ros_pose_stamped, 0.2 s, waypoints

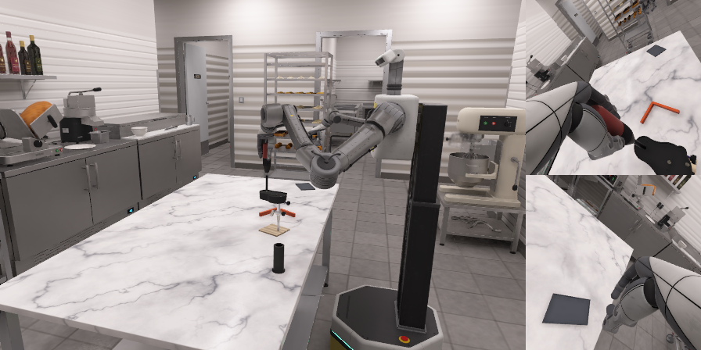R 485 -540 1029, 0 0 -100, 100 6 0, 3, tips 17 37 122, 18 65 124, 7 47 79, -11 44 72. L 575 252 1105, 2 -3 -100, -50 86 -3, 28, tips 15 -29 134, 25 -73 135, 7 -75 135, -11 -68 131. Base. Camera 136 1793 1424, 28 -93 -24, -96 -29 0
right_pose: {position: {x: 0.4853, y: -0.5402, z: 1.0286}, orientation: {x: 0.685, y: 0.728, z: -0.001, w: 0.002}}
right_gripper: {position: 0.0029}
right_thumb: {thumb_x: 0.0174, thumb_y: 0.0369, thumb_z: 0.1220}
right_index: {index_x: 0.0185, index_y: 0.0650, index_z: 0.1237}
right_middle: {middle_x: 0.0072, middle_y: 0.0471, middle_z: 0.0794}
right_ring: {ring_x: -0.0110, ring_y: 0.0438, ring_z: 0.0715}
left_pose: {position: {x: 0.5746, y: 0.2522, z: 1.1045}, orientation: {x: -0.260, y: 0.965, z: -0.015, w: 0.008}}
left_gripper: {position: 0.0284}
left_thumb: {thumb_x: 0.0151, thumb_y: -0.0291, thumb_z: 0.1338}
left_index: {index_x: 0.0252, index_y: -0.0728, index_z: 0.1353}
left_middle: {middle_x: 0.0066, middle_y: -0.0746, middle_z: 0.1347}
left_ring: {ring_x: -0.0109, ring_y: -0.0681, ring_z: 0.1308}
base: {forward: 0.0000, left: 0.0000, turn_left: 0.000}

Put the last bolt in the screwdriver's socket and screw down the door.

right_pose: {position: {x: 0.4854, y: -0.5401, z: 1.0287}, orientation: {x: 0.685, y: 0.728, z: -0.001, w: 0.002}}
right_gripper: {position: 0.0030}
right_thumb: {thumb_x: 0.0172, thumb_y: 0.0369, thumb_z: 0.1219}
right_index: {index_x: 0.0182, index_y: 0.0654, index_z: 0.1235}
right_middle: {middle_x: 0.0071, middle_y: 0.0472, middle_z: 0.0794}
right_ring: {ring_x: -0.0110, ring_y: 0.0439, ring_z: 0.0712}
left_pose: {position: {x: 0.5747, y: 0.2532, z: 1.1083}, orientation: {x: -0.260, y: 0.965, z: -0.015, w: 0.008}}
left_gripper: {position: 0.0137}
left_thumb: {thumb_x: 0.0210, thumb_y: -0.0719, thumb_z: 0.1138}
left_index: {index_x: 0.0225, index_y: -0.0463, index_z: 0.1252}
left_middle: {middle_x: 0.0064, middle_y: -0.0578, middle_z: 0.1276}
